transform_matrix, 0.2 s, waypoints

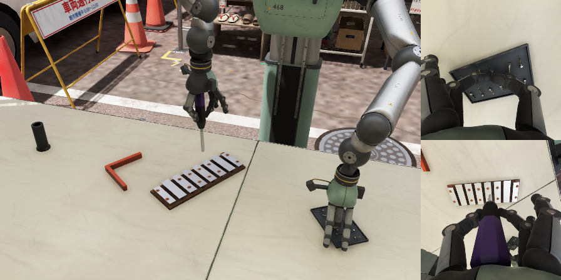R 524 -205 217, 0 0 -100, -84 54 0, 21, tips 0 -21 144, 23 77 145, 0 18 145, -23 78 145. L 649 216 12, 8 -6 -100, -99 -11 -7, 0, tips 0 9 128, 23 -93 136, 0 -5 130, -23 -94 137. Base. Camera 1496 111 808, -80 -24 -56, -29 96 1
right matrix: -0.539 -0.842 -0.002 0.524 -0.842 0.539 0.003 -0.205 -0.002 0.003 -1.000 0.217; gripper: 0.021; thumb: 0.000 -0.021 0.144; index: 0.023 0.077 0.145; middle: 0.000 0.018 0.145; ring: -0.023 0.078 0.145
left matrix: 0.102 -0.992 0.080 0.649 -0.993 -0.107 -0.055 0.216 0.063 -0.073 -0.995 0.012; gripper: 0.000; thumb: 0.000 0.009 0.128; index: 0.023 -0.093 0.136; middle: 0.000 -0.005 0.130; ring: -0.023 -0.094 0.137
base: 0.000 0.000 0.000

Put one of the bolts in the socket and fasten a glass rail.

right matrix: -0.546 -0.838 -0.004 0.524 -0.838 0.546 0.004 -0.205 -0.001 0.005 -1.000 0.218; gripper: 0.008; thumb: 0.000 0.003 0.133; middle: 0.000 -0.018 0.125
left matrix: 0.114 -0.990 0.082 0.649 -0.991 -0.119 -0.055 0.215 0.064 -0.075 -0.995 0.027; thumb: 0.000 0.005 0.126; index: 0.023 -0.086 0.140; middle: 0.000 0.001 0.127; ring: -0.023 -0.091 0.138
